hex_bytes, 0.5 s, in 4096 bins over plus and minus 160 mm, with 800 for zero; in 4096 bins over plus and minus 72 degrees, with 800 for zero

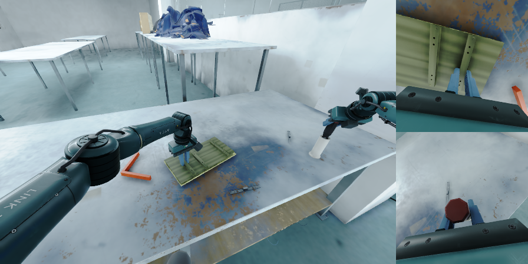R 577 343 552, 14 77 63, 97 0 -23, 30. L -61 490 471, 1 100 0, -82 0 -58, 14. Base. Camera 1279, 0 57 82, 100 0 0

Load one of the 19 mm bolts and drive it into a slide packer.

ACB7EC47A8028017F5FF97FA7F6671800800800C79800800800
